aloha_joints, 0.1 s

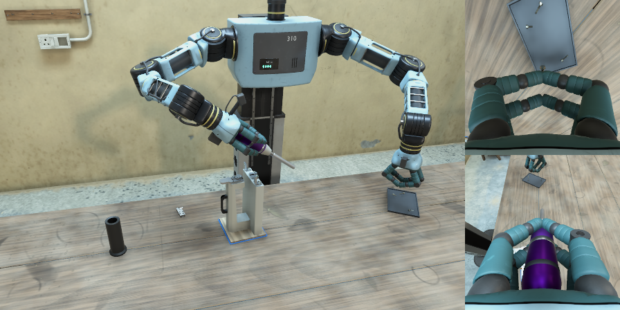R joints 61 59 -58 85 125 -75 17, 519 -194 301, 2 81 -59, 100 -2 1, 0, tips 20 -6 129, 19 5 131, -19 10 129, -19 -11 130. L joints 59 53 -78 86 -108 76 70, 491 305 85, -1 1 -100, 80 60 0, 0, tips 19 5 108, 19 -5 108, -19 -5 108, -19 5 108. Torso joints 755. Base. Camera 1327 -441 709, -87 19 -46, 22 98 0
[1.023, 0.930, -1.360, 1.499, -1.880, 1.334, 1.219, 0.00, 0.019, 0.005, 0.108, 0.019, -0.005, 0.108, -0.019, -0.005, 0.108, -0.019, 0.005, 0.108, 1.056, 1.025, -1.019, 1.484, 2.187, -1.302, 0.294, 0.00, 0.020, -0.006, 0.129, 0.019, 0.005, 0.131, -0.019, 0.010, 0.129, -0.019, -0.011, 0.130, 0.755, 0.000, 0.000, 0.000]

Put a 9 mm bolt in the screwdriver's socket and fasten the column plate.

[1.051, 0.919, -1.365, 1.527, -1.869, 1.362, 1.052, 0.00, 0.019, -0.002, 0.102, 0.019, 0.006, 0.099, -0.019, 0.006, 0.099, -0.019, -0.006, 0.099, 0.918, 1.005, -0.951, 1.390, 2.369, -1.294, 0.107, 0.00, 0.019, 0.001, 0.126, 0.019, -0.010, 0.123, -0.019, -0.002, 0.124, -0.019, 0.003, 0.124, 0.755, 0.000, 0.000, 0.000]
